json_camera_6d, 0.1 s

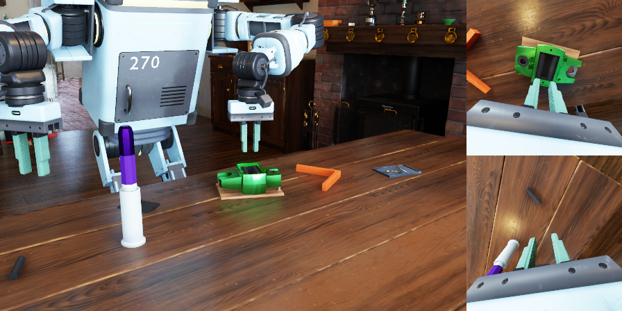R -367 23 801, 0 96 27, -95 -8 30, 30. L 44 -23 1138, 0 96 27, -99 4 -16, 19. Base. Camera 405, 0 -96 -28
{"right": {"position": [-0.367, 0.023, 0.801], "rotation": [-0.309, 0.262, -0.914, -0.951, -0.080, 0.299], "gripper": 0.030}, "left": {"position": [0.044, -0.023, 1.138], "rotation": [0.161, 0.271, -0.949, -0.987, 0.041, -0.156], "gripper": 0.019}, "base": [0.000, 0.000, 0.000]}

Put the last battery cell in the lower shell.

{"right": {"position": [-0.370, 0.035, 0.801], "rotation": [-0.545, 0.231, -0.806, -0.839, -0.145, 0.525], "gripper": 0.030}, "left": {"position": [0.044, -0.023, 1.139], "rotation": [0.161, 0.271, -0.949, -0.987, 0.041, -0.155], "gripper": 0.019}, "base": [0.000, 0.000, 0.000]}
